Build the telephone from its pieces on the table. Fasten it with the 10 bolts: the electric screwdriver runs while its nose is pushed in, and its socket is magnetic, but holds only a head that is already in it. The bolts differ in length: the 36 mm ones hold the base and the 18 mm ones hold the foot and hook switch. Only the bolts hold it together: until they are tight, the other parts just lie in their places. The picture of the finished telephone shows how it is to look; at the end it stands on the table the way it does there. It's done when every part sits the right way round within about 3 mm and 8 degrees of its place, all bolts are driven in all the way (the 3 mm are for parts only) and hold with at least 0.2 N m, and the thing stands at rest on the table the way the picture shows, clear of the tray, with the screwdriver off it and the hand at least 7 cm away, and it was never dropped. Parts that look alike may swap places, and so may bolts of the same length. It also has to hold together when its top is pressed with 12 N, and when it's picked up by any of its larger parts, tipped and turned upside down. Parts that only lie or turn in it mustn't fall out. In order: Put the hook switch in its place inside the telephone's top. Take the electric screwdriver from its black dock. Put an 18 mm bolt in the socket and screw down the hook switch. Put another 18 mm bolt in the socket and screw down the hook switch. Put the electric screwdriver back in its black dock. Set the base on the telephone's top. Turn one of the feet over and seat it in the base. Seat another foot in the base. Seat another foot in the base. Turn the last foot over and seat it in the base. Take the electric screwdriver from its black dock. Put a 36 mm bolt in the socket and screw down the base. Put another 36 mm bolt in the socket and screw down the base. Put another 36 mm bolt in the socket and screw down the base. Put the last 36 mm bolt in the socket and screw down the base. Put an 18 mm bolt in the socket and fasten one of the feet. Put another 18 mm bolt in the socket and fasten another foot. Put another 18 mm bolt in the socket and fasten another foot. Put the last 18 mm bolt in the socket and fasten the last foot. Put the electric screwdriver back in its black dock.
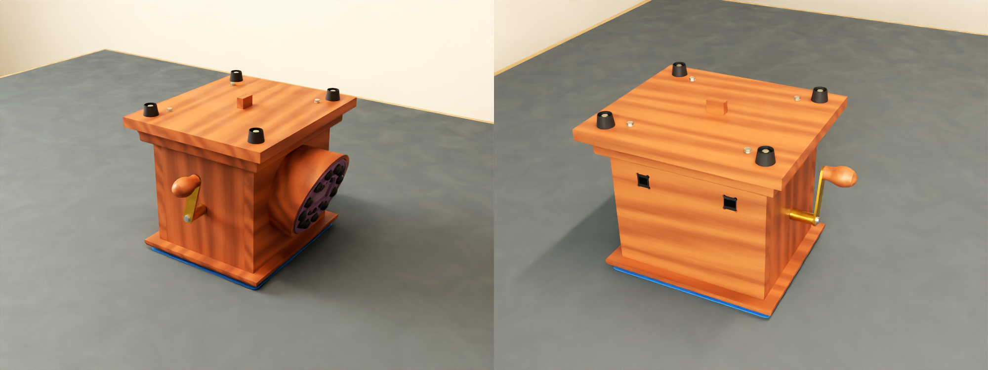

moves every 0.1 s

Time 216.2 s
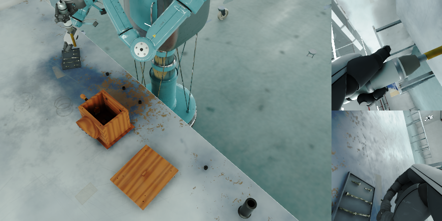C553 R375739524457590506480497402000t518541605i519554607m507544568e412697616 L397662471469538413595509470000t564404578i521470576m505471564e476683462

R512487486503489514500
R512487485502488514500
R512487485501488514500
R513486484501488515500
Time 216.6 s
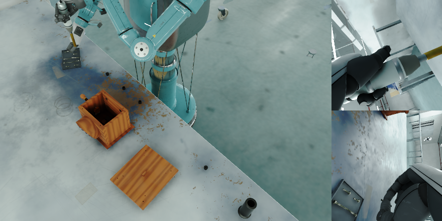C553 R379733518439579499497497400000t518541605i519554607m507544568e412699614 L397662471469538413595509470000t564404578i521470576m505471564e476683462

R514485483500488515500
R514485483499488514500
R515485483499488514500
R516484482498488515500
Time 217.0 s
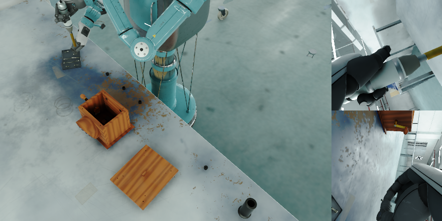C553 R384727511426566488513497401000t518541605i519554607m507544568e413700612 L397662471469538413595509470000t564404578i521470576m505471564e476683462

R516484482498488514500
R516484482497488514500
R516484482496488514500
R518483481495488514500
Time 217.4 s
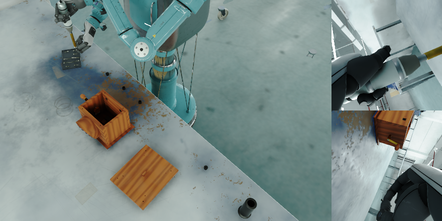C553 R391718502417547470533498405000t518541605i519554607m507544568e414701610 L397662471469538413595509470000t564404578i521470576m505471564e476683462

R519483481495488514500
R519483482495488513500
R518483483495489512500
R515482484495490511500
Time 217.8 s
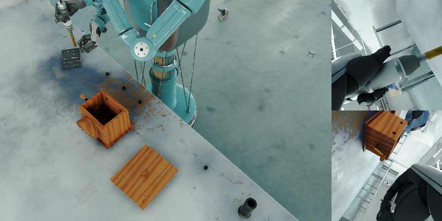C553 R398712495416530455546499411000t518541605i519554607m507544568e414702607 L397662471469538413595509470000t564404578i521470576m505471564e476683462

R509482487496492508500
R503483491497495505500
R499486495
R498491497
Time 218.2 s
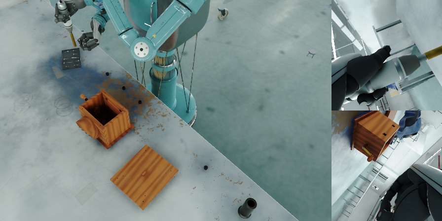C553 R402703490418519446555499416000t518541605i519554607m507544568e412702605 L397662471469538413595509470000t564404578i521470576m505471564e476683462

R498495499
hold
hold
hold
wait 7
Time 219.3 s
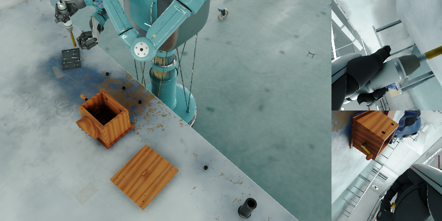C553 R401702490418519446555499416000t518541605i519554607m507544568e411702604 L397662471469538413595509470000t564404578i521470576m505471564e476683462

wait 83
R500500499
R499500497500501500500
R499501493500503500500
R498501489500505500500
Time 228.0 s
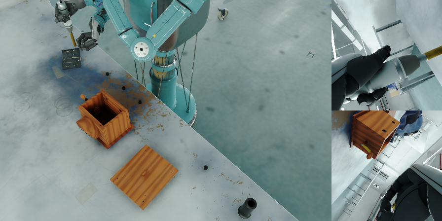C553 R401702488416519448552499415000t518541605i519553607m507544568e412703602 L397662471469538413595509470000t564404578i521470576m505471564e476683462

R498500486500506501500
R497499486500506500500
R498499489500505500500 Li501499491
R499500493500503500500
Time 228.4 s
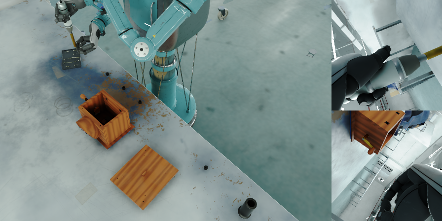C553 R400702483413519455546499411000t518541605i519553607m507544568e416706595 L397662471469538413595509470000t564403578i521470576m505471564e476683462

R500499496500502500500
R500499499
hold
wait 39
R500499500
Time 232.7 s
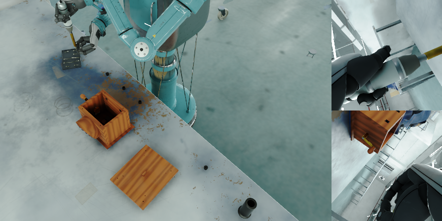C553 R400702482412519456544499410000t518541605i519553607m507544568e417707593 L397662471469538413595509470000t564403578i521470576m505471564e476683462

R500498500
R500497500501500501500
R500496501
R499496501501500501500
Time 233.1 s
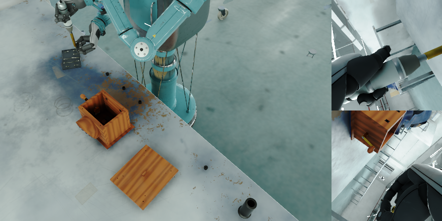C553 R400701482412518456544501410000t518541605i519553607m507544568e416707592 L397662471469538413595509470000t564403578i521470576m505471564e476683462

R499496501
R500497500500498500500
R501497500500496500500
R500498500500493500500
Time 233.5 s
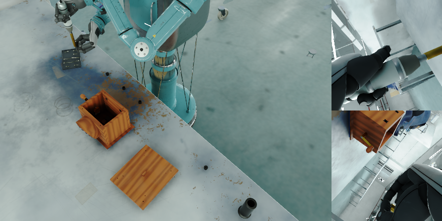C553 R400699482413518454547501412000t518540606i519554607m507544568e414706593 L397662471469538413595509470000t564403578i521470576m505471563e476683462

R500499500500490500500
R500499501500490500500
R500499501500492500500
R500499501t500501500
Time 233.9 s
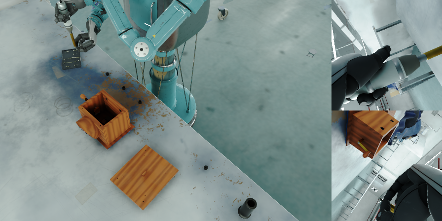C553 R400699482420518443558501418000t518540606i519554607m507544568e407702597 L397662471469538413595509470000t564403578i521470576m505471563e476683462

R500500501500500500500
R500500501500504500500
R500500500500508500500
R500500499500511500500
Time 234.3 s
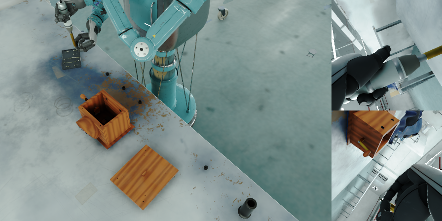C553 R400699483417518447554501416000t518540606i519553607m507544568e409703596 L397662471469538413595509470000t564403578i521470576m505471563e476683462

R499500498500514500500
R500499498500514500500
R501499498500514500500
R501500498500512501500
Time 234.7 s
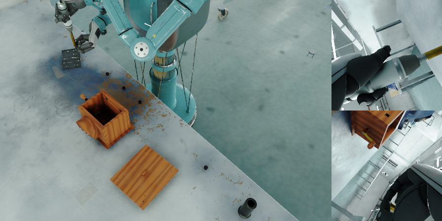C553 R399699482409518462539501408000t518540606i519553607m507544568e420708589 L397662471469538413595509470000t564403578i521470576m505471563e476683462

R502500498500509501500
R502500500500505500500
R502499501i500499500
R501499502500497500500e491498505
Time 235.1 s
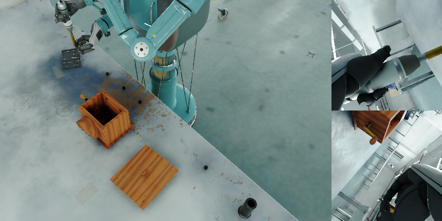C553 R400699483406518472528501404000t518540606i519553607m507544568e425710585 L397662471469538413595509470000t564403578i521470576m505471563e476683462

R500499502500493500500
R499500502500489500500
R498500502500487500500
R498499502500486500500i500498499
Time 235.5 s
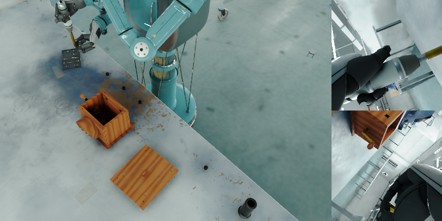C553 R400699483409518462539501408000t518540606i519554607m507544568e417707591 L397662471469538413595509470000t564403578i521470576m505471563e476683462

R498500501500486500500
R498500500500487500500
R499500499500490500500
R500500499500494499500
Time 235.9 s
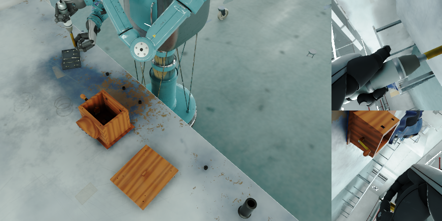C553 R399699482419518444557501418000t518540606i519554607m507544568e407702597 L397662471469538413595509470000t564403578i521470575m505471563e476683462

R501499499
R501499499500502500500t500502499
R501499500500506501500
R501500500500509500500
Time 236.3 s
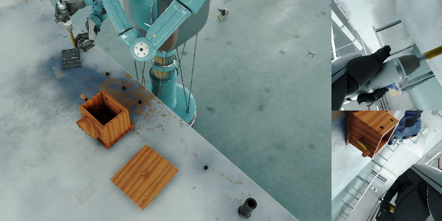C553 R399698482418518446555501417000t519540606i519554607m507544568e408702596 L397662471469538413595509470000t564403578i521470575m505471563e476683462

R501500500500510500500
R501501500500509500500
R501502500500506500500
R500504500500503500500
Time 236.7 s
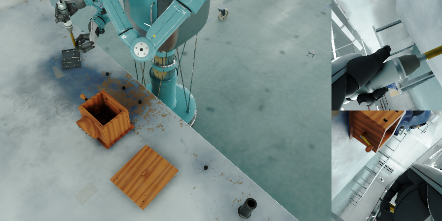C553 R400699482412518456545501411000t518540606i519554607m507544568e415706592 L397662471469538413595509470000t564403578i521470575m505471563e476683462

R500506500
R500508500
R500509500
R500507500
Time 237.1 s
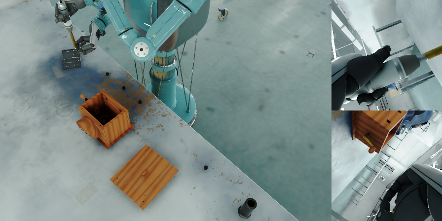C553 R399702482412518457544501410000t518540606i519554607m507544568e417707593 L397662471469538413595509470000t564403578i521470575m505471563e476683462

R500504500
hold
hold
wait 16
R500500501
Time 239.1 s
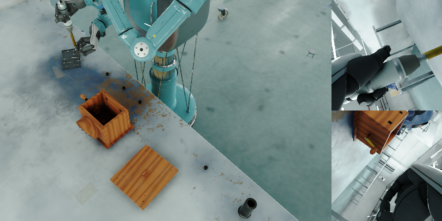C553 R399703482412518456544501410000t518540606i519554607m507544568e417707593 L397662471469538413595509470000t564403578i521470575m505471563e476683462

R501499507500498500500
R502498514500494499500
R502498518499492499500
R501498519499492499500
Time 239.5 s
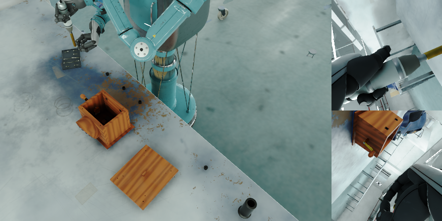C553 R400702488416518449552500414000t518540606i519554607m507544568e413704600 L397662471469538413595509470000t564403578i521470575m505471563e476683462

R501499513499494500500
R501499505
hold
hold
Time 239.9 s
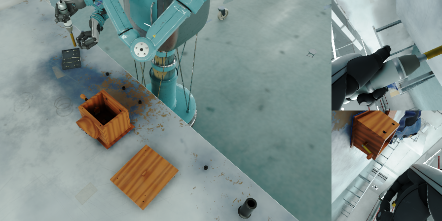C553 R401702490418518446555500417000t518540606i519554607m507544568e411702605 L397662471469538413595509470000t564403578i521470575m505471563e476683462

hold
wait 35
Rt499502498
hold
Ri500499500
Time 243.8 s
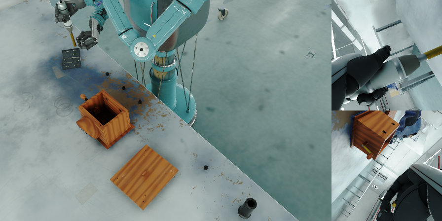C553 R401702490418518446555500416000t518540606i519554607m507544568e411702605 L397662471469538413595509470000t564403578i521470575m505471563e476683462

Rt500502499
hold
hold
Ri500498499
